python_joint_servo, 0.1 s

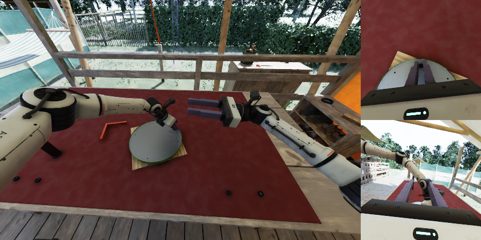R joints 52 36 -57 80 -26 55 -90, 518 2 312, 0 100 9, 100 0 0, 51. L joints 86 20 -118 64 -85 35 9, 652 92 44, 37 -28 -88, -60 -80 0, 16. Torso joints 373. Base. Camera 152 8 587, 72 7 -69, 9 -100 0
right.servo_j([0.911, 0.633, -0.990, 1.403, -0.461, 0.966, -1.576])
right.gripper.move(0.051)
left.servo_j([1.507, 0.349, -2.058, 1.121, -1.475, 0.602, 0.161])
left.gripper.move(0.016)
torso.move(0.373)
base.move(0.000, 0.000, 0.000)

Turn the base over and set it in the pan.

right.servo_j([0.911, 0.632, -0.990, 1.402, -0.460, 0.966, -1.577])
left.servo_j([1.514, 0.334, -2.081, 1.098, -1.504, 0.600, 0.271])
left.gripper.move(0.000)
